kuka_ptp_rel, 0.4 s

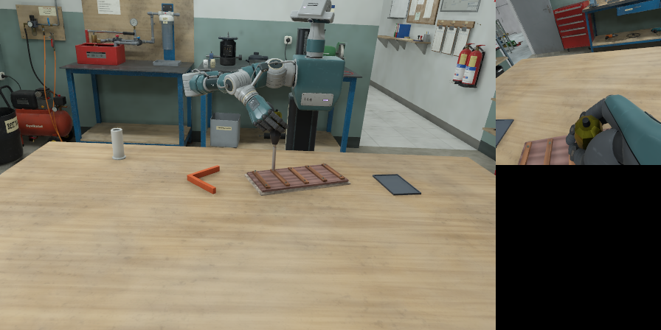R joints 55 77 -47 117 96 -45 52, 509 -166 175, -2 75 -66, 100 -1 -3, 0, tips 15 40 122, 24 48 123, 6 50 123, -10 44 55, -22 42 51. Torso joints 540. Base. Camera 1684 -306 527, -92 2 -38, 1 100 4

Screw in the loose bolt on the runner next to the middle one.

PTP_REL {A1 -0.03, A2 -0.07, A3 -0.03, A4 -0.11, A5 0.00, A6 0.02, A7 -0.10}
